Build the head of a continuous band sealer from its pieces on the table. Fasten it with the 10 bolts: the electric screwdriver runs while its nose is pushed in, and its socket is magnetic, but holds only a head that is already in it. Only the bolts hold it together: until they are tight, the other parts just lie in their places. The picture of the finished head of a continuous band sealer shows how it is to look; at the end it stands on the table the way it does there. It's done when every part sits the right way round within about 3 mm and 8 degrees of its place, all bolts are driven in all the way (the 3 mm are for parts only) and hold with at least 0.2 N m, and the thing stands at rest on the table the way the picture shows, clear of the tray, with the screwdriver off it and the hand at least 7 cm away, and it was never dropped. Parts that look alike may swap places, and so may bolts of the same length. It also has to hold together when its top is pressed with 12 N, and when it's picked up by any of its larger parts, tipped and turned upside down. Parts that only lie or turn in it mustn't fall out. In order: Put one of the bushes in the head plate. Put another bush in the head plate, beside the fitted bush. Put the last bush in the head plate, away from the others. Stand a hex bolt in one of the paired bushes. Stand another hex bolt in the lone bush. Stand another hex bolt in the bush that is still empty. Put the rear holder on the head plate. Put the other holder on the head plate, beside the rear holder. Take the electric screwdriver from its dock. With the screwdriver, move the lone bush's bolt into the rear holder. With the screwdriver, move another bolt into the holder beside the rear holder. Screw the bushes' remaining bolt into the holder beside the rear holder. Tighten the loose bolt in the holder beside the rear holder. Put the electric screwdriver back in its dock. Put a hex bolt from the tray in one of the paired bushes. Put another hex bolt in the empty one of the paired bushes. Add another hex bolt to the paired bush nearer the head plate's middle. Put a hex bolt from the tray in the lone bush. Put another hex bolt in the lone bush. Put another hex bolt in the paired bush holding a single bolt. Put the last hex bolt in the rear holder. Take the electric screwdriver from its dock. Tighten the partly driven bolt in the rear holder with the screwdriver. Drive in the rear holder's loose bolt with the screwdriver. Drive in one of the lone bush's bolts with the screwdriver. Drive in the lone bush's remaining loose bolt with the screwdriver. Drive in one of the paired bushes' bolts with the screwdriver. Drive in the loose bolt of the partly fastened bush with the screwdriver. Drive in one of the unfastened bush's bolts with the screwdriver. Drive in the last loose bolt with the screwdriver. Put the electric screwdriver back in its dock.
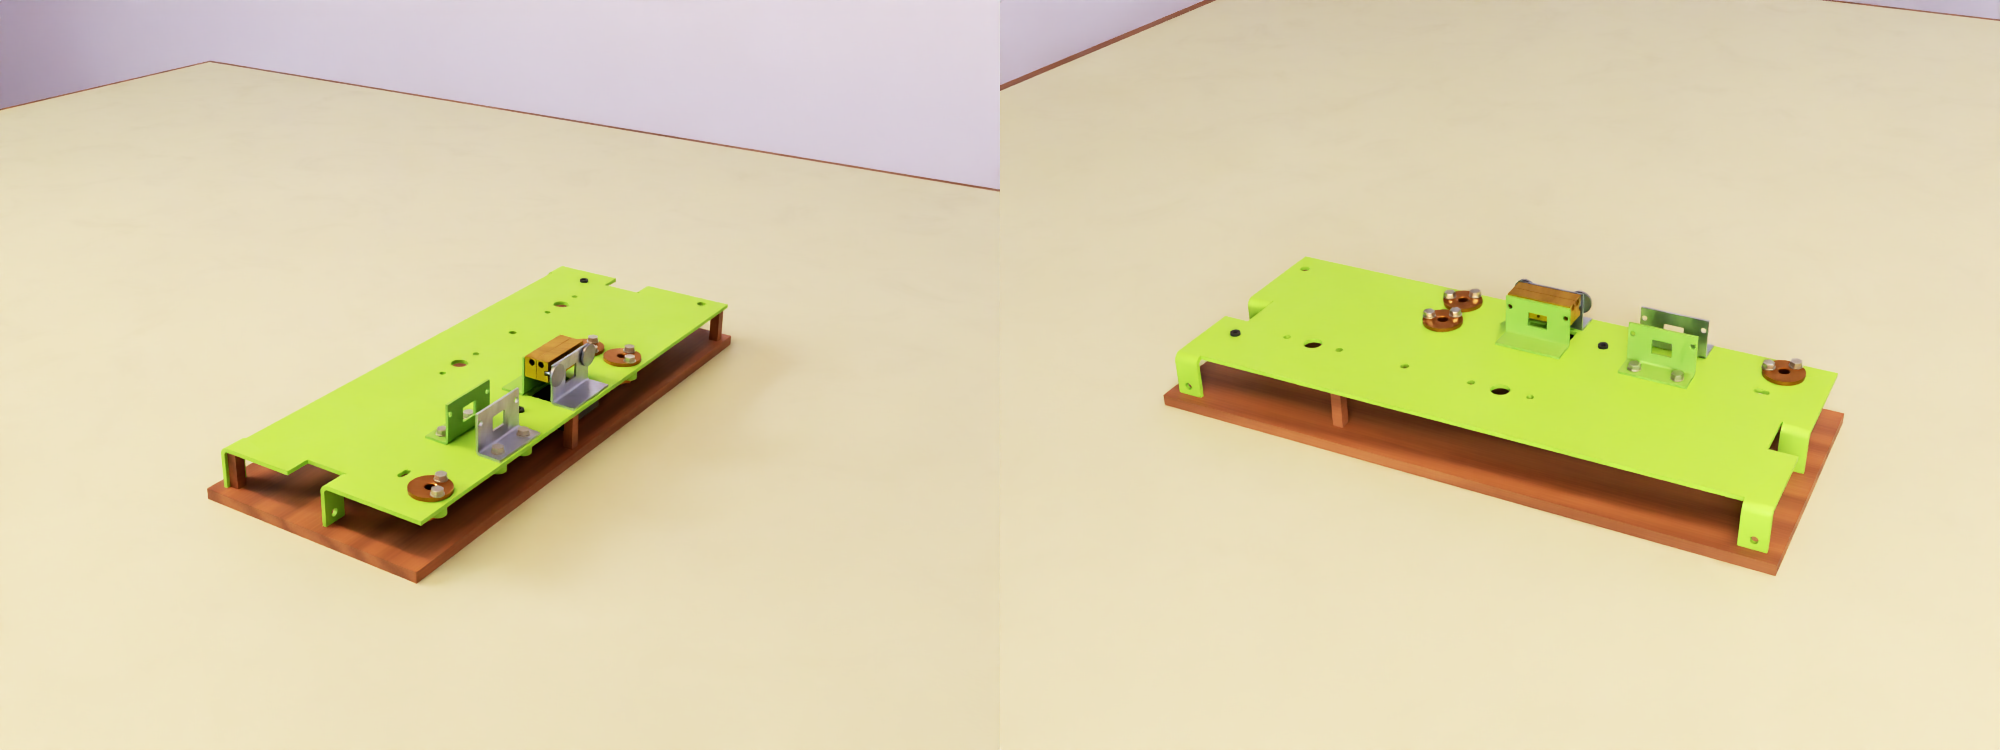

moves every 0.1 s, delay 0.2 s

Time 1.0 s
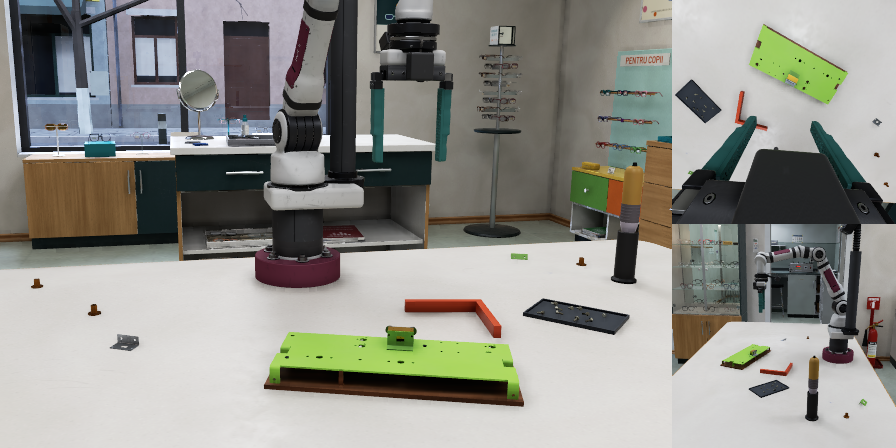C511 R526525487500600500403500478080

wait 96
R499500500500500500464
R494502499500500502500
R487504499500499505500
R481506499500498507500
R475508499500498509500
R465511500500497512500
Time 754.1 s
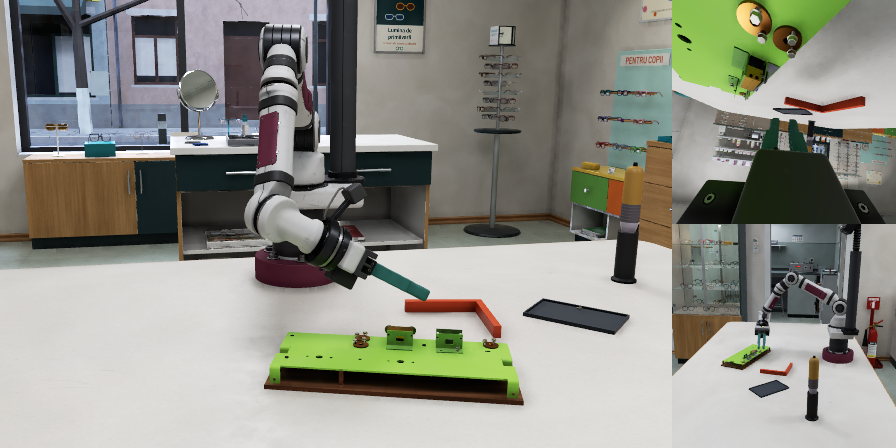C511 R537574491578554532457508590028

R547502525489473511500
R546504527488473510500
R545506528487474509500
R545506529486475508500
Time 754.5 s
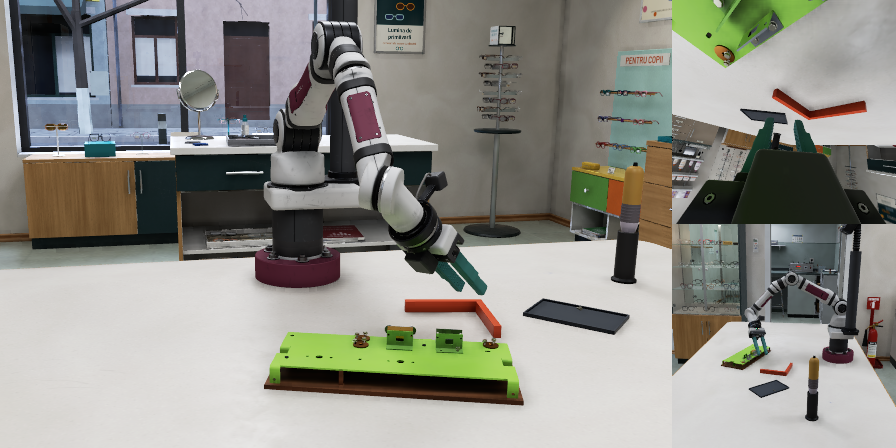C511 R555575499554569548428510569030

R545503528486476507500
R545503527486477506500
R545504526485478505500
R545506526485479504500
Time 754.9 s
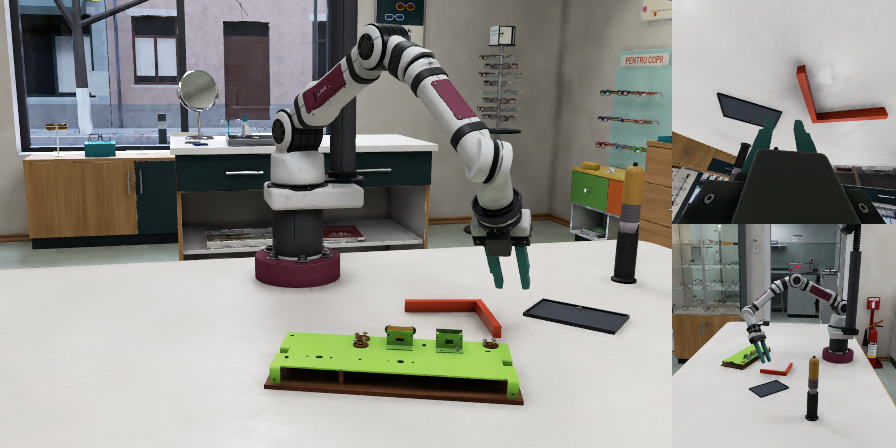C511 R575577512524585547406509532030

R545507527485480503500
R544507528485482501500
R540506527486483500500
R532507521489487500500
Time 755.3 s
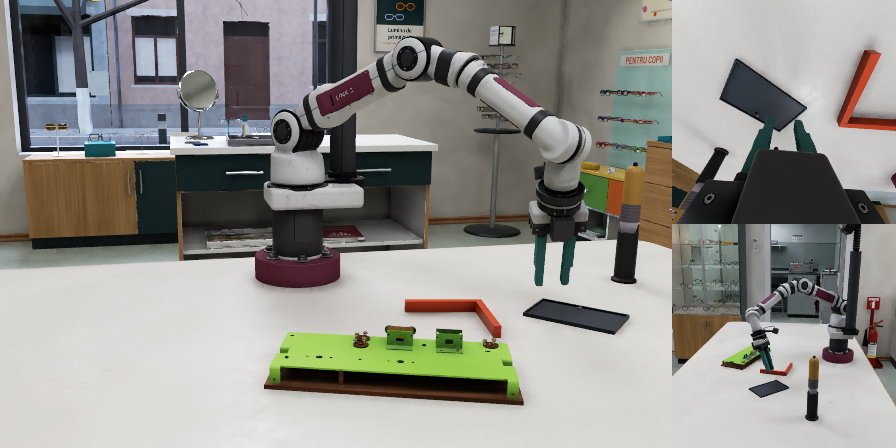C511 R594579524508595531400508501030

R523509515492491500500
R514510509495495499500
R508509505497497499500
R505508503498498499500
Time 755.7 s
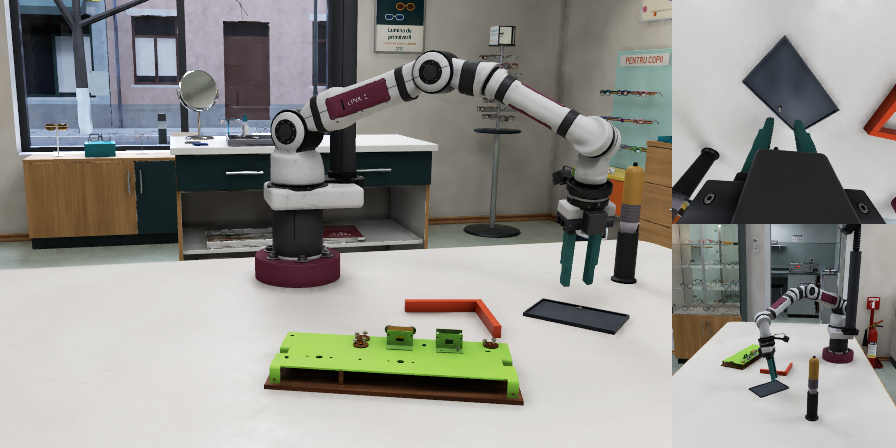C511 R604583530503598520401506485030

R503506501
R501503501
hold
R500500500
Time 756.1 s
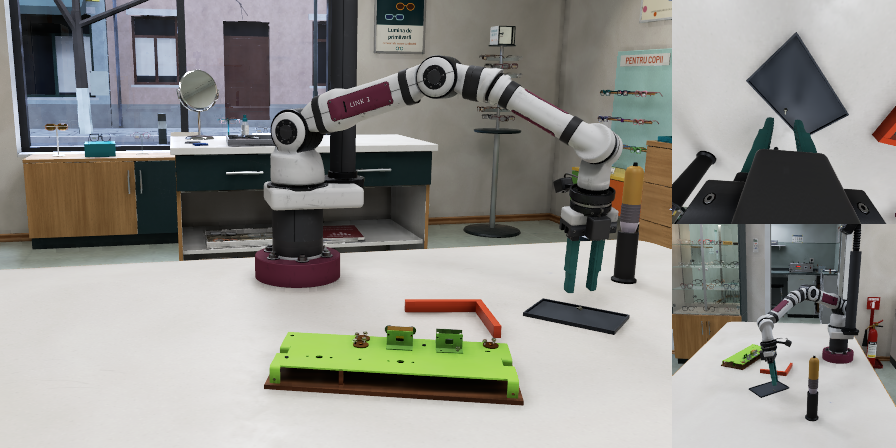C511 R606585531503598518402506483030

hold
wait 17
R500501500500500500483
R500504500
R500507500
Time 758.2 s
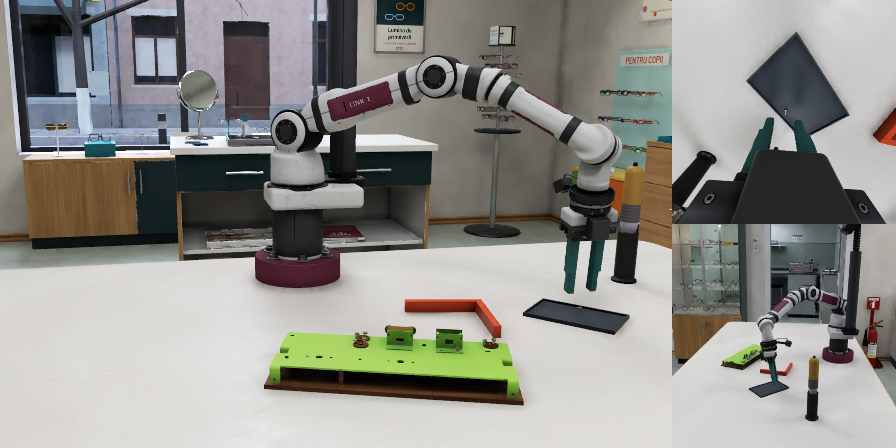C511 R605585531504598518402507484029

R500510500
R500511501
R501511501
R501509501
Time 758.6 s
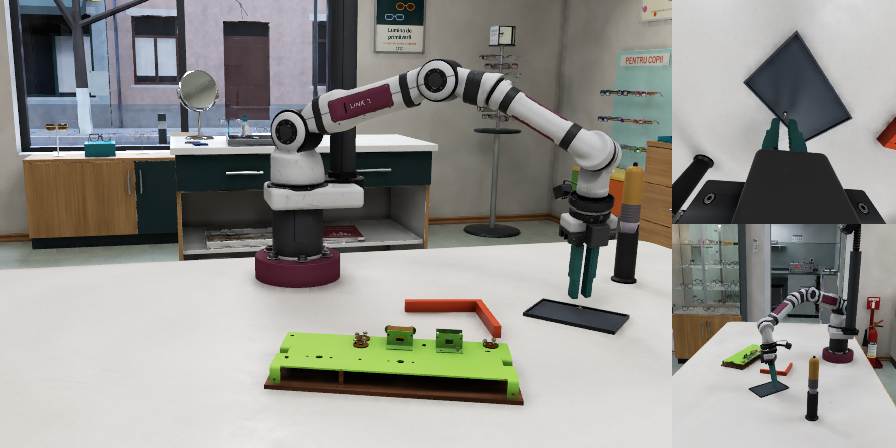C511 R605588531503598518402507484013

R500506500
R499505500
R499504500
R500503500
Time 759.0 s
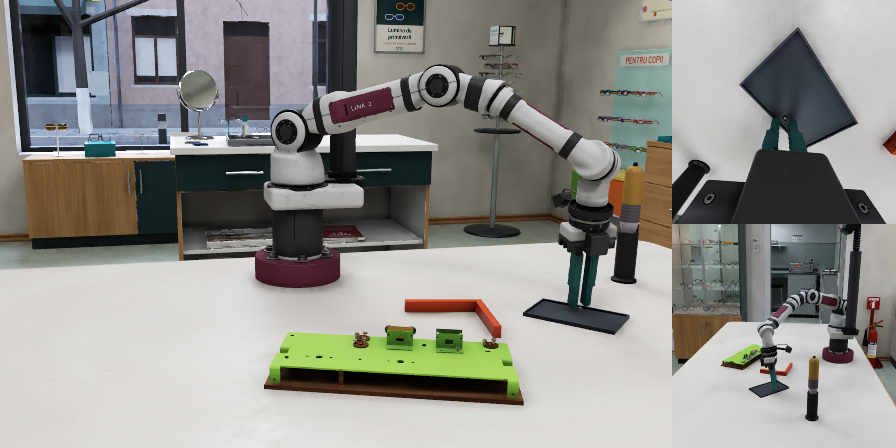C511 R606592532503598518402507484013

R500502500
R500502500
hold
R499502500500500500488
hold
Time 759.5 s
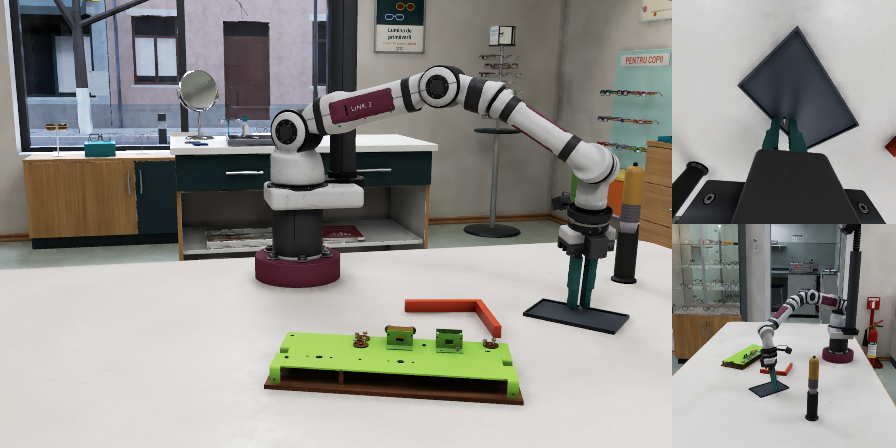C511 R605593532504598518402507484012

hold
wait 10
R500502500
R500500499
R500498499500501500500
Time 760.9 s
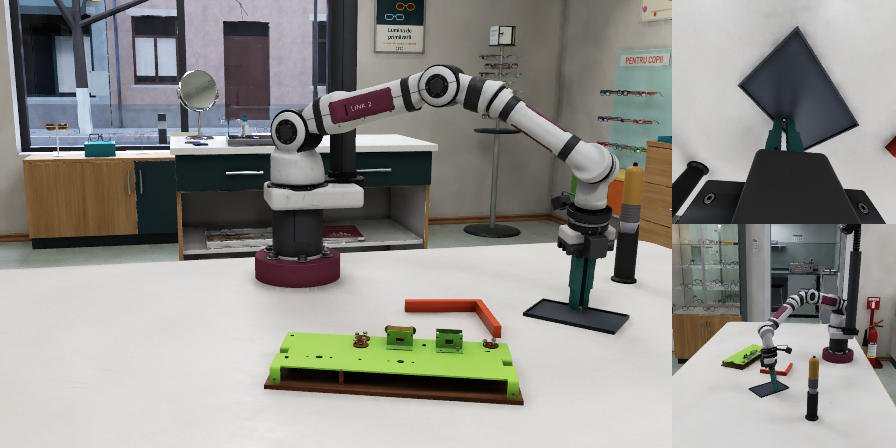C511 R605593532504598518402507484006

R501495499499502500500
R501493498499505500500
R500492496500508500500
R500494492500514500500
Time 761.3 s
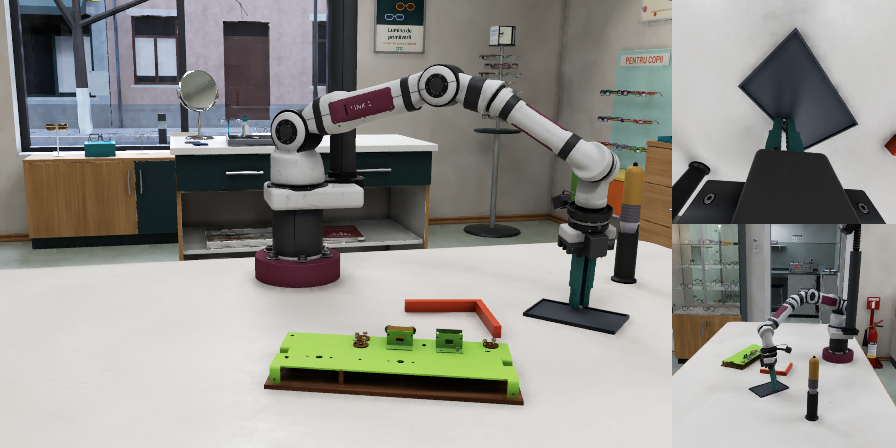C511 R606592531504598518401507485006

R501496489499521501500
R502498486498528501500
R501499485498532500500
R501500485499533499500
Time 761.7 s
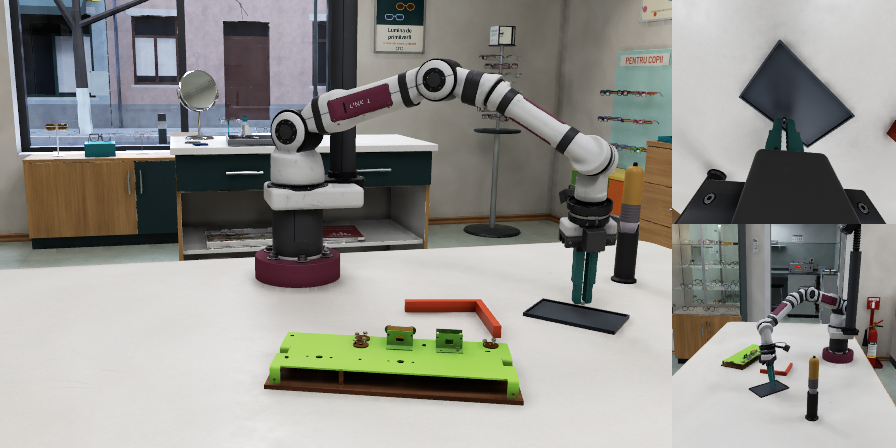C511 R606589528507599515401506510006

R501500485500533499500
R501500486500529499500
R501499488500523499500
R501500492500517499500
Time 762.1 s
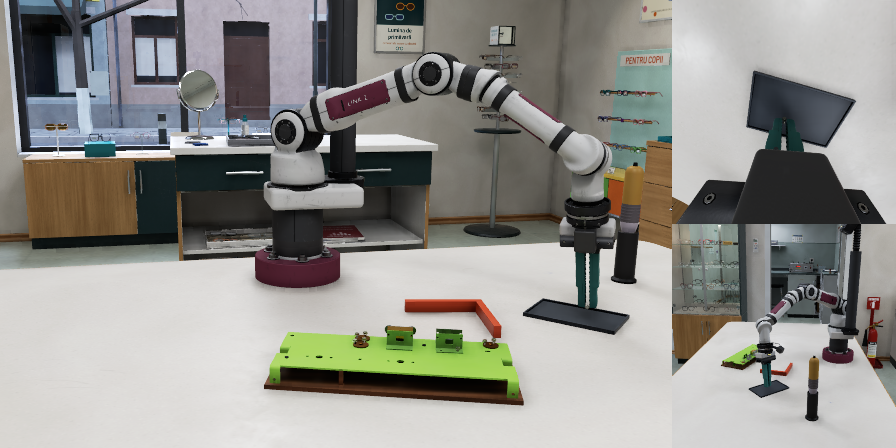C511 R606589522514599510416507554006

R501501494500513499500
R502503495500509499500
R501505496500507499500
R501506497500505500500
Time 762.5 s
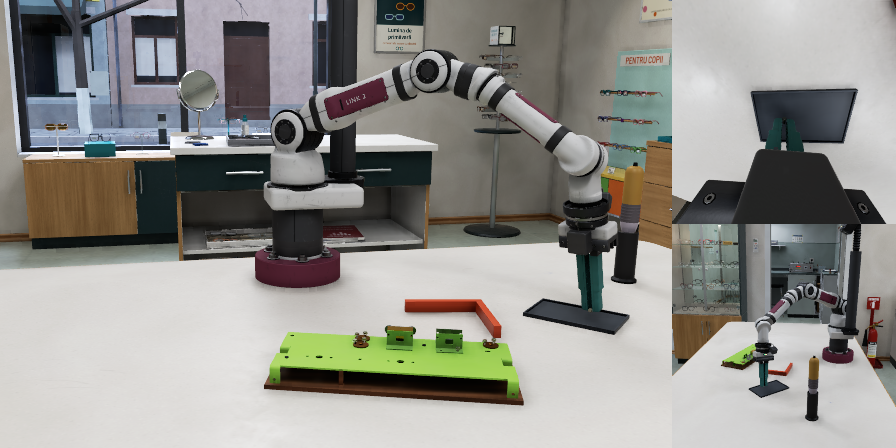C511 R607589518517598506431507572006

R500505498500503500500
R500504498500502500500
R500504499
R500503500
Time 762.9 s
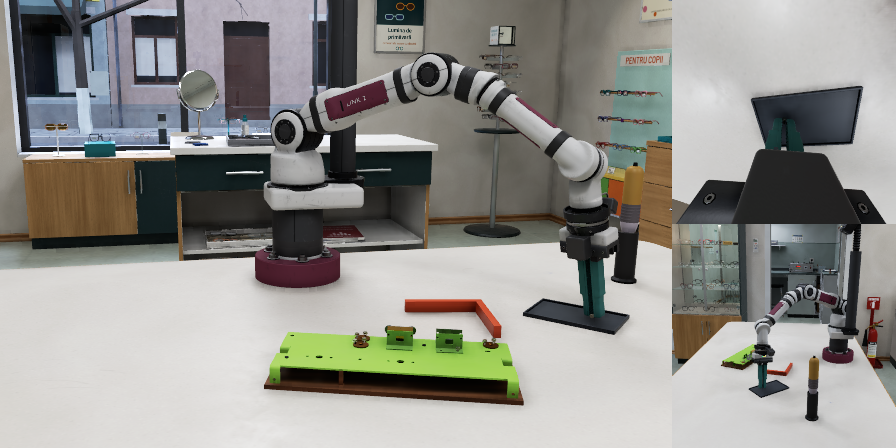C511 R607592517518598505436507576006

R500502500
R500501500500501500500
hold
hold
